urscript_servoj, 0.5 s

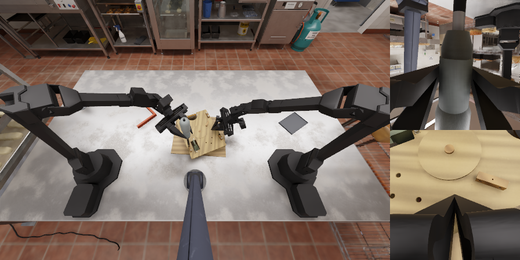R joints 51 9 123 50 30 -82, 260 -99 809, -3 58 -82, 100 5 0, 0. L joints 53 13 110 85 77 55, 150 28 962, -68 -70 -20, 71 -70 5, 29. Head 0 60. Camera -93 0 1412, 50 0 -87, 0 -100 0
servoj([0.8889, 0.1486, 2.1533, 0.8726, 0.5246, -1.4301]) # right
rq_move(255) # right
servoj([0.9164, 0.2253, 1.9281, 1.4828, 1.3399, 0.9575]) # left
rq_move(141) # left
set_head([0.0006, 1.0462])

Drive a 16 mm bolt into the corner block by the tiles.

servoj([0.9165, 0.2306, 1.9310, 1.4829, 1.3382, 0.9451]) # left
rq_move(180) # left
